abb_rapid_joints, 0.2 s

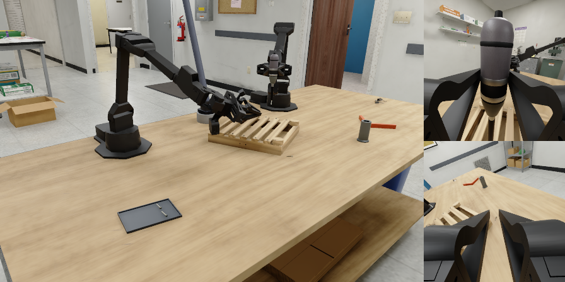R joints 16 12 107 86 47 84, 498 -187 194, 34 87 -36, 87 -44 -21, 13. L joints 58 -10 136 8 -44 -7, 316 99 281, 61 -78 13, -79 -61 -1, 35. Camera 1199 -961 512, -71 59 -37, 64 77 0
T_ROB_R: MoveAbsJ [16.2,11.6,106.7,86.3,47.4,83.7], vmax, fine, tool0;
T_ROB_R: g_MoveTo 12.8;
T_ROB_L: MoveAbsJ [58.0,-9.7,136.2,8.4,-44.0,-7.4], vmax, fine, tool0;
T_ROB_L: g_MoveTo 34.7;

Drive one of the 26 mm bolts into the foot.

T_ROB_R: MoveAbsJ [11.4,11.6,105.4,74.2,50.3,93.9], vmax, fine, tool0;
T_ROB_L: MoveAbsJ [62.4,-12.3,142.4,7.0,-47.6,-6.1], vmax, fine, tool0;
T_ROB_L: g_MoveTo 24.7;
